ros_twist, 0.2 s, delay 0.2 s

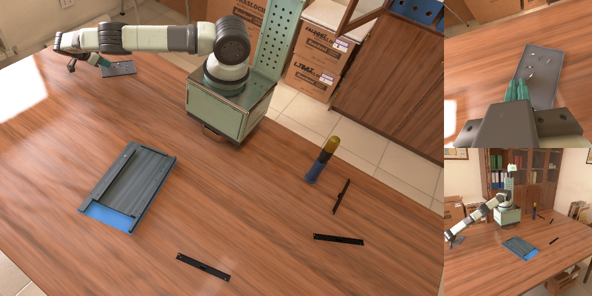R 59 -604 781, -69 8 -72, 11 99 0, 6. Camera 781 397 1703, -56 -28 -78, -57 81 12

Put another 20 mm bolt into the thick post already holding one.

twist: {linear: {x: 0.056, y: 0.056, z: 0.089}, angular: {x: -0.01, y: -0.42, z: 0.42}}
gripper: {position: 0.004}
